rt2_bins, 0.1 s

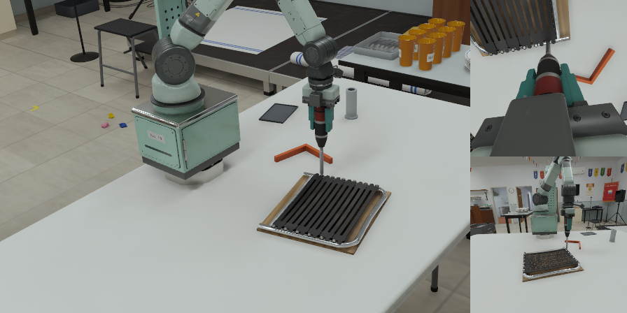R 374 173 186, 0 0 -100, -97 -23 0, 37. Camera 1361 -1194 1006, -62 63 -47, 74 67 -8

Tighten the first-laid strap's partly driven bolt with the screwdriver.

0 128 128 126 128 128 128 254
